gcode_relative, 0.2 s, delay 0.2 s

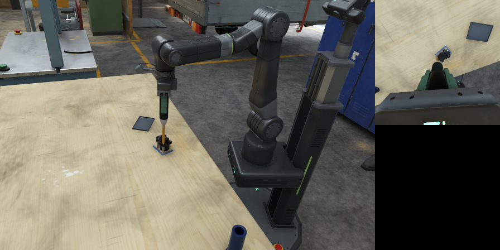R 501 96 981, 0 0 -100, 0 -100 0, 33. Base. Camera 494 1000 1488, -8 -84 -54, -100 5 6

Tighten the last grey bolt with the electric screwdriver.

G91 G1 X0.2 Y0.6 Z-3.5 A0.0 B0.0 C0.0 S0.0
